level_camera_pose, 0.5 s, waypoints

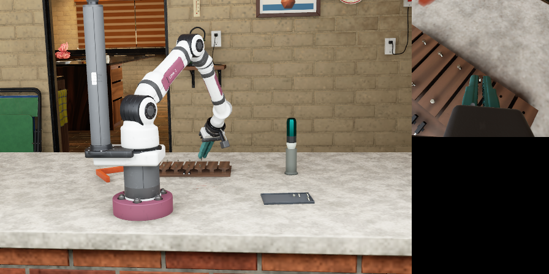R -21 432 1979, -30 77 57, 89 1 45, 6. Camera 487, 0 18 98, 100 2 0
R495608745470577557589501545006

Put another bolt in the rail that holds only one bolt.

R495609744470577557589501545000
